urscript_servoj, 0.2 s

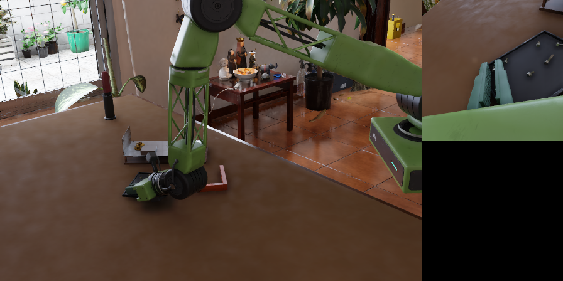R joints -16 60 115 -130 64 -5, 930 67 11, 77 -51 -38, -55 -84 0, 10. Torso joints 632. Base. Camera 608 1386 725, 5 -92 -39, -100 -4 -4
servoj([-0.2706, 1.0457, 2.0034, -2.2625, 1.1168, -0.0814])
rq_move(231)
set_torso([0.632])
set_base([0.000, 0.000, 0.0000])

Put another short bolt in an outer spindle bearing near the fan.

servoj([-0.2705, 1.0471, 2.0029, -2.2628, 1.1173, -0.0807])
rq_move(255)
